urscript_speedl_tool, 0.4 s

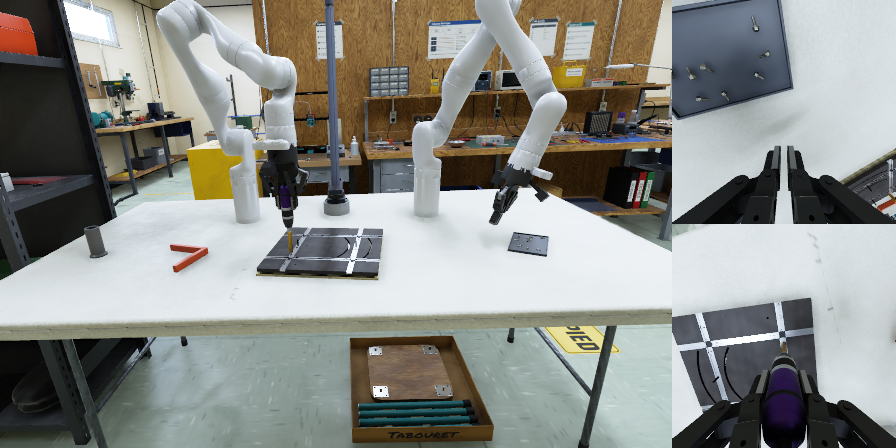R -140 254 934, 0 100 0, -96 0 29, 31. L 443 345 1004, -36 93 0, -63 -24 -73, 7. Camera 430, -1 33 94, 100 4 0

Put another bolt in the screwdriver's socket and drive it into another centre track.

speedl(in_tool([0.000, 0.001, 0.004, 0.00, 0.00, 0.00]), a=5) # right
rq_move(192) # right
speedl(in_tool([0.075, -0.056, -0.024, 0.21, 0.42, -1.14]), a=5) # left
rq_move(230) # left
